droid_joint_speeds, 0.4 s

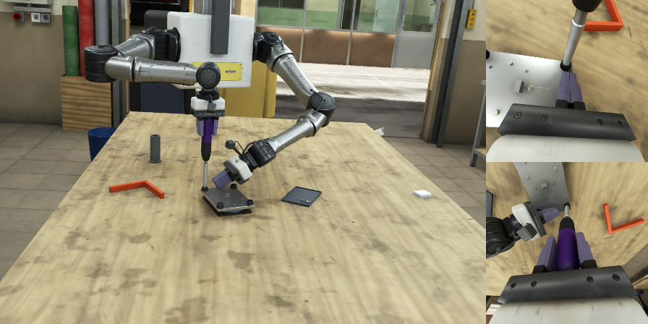R joints 84 42 -89 112 -95 89 -108, 478 -168 227, 0 1 -100, -4 -100 -1, 32. L joints 60 16 -96 82 -69 23 -57, 476 -121 51, -3 -85 -53, -100 4 0, 0. Torso joints 342. Base. Camera 1943 -690 633, -87 39 -31, 39 92 6

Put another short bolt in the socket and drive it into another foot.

[0.00, 0.01, 0.00, 0.03, -0.01, 0.00, 0.02, 1.00, 0.00, 0.00, 0.00, 0.00, 0.00, 0.00, 0.00, 0.95, 0.000, 0.000, 0.000, 0.000]
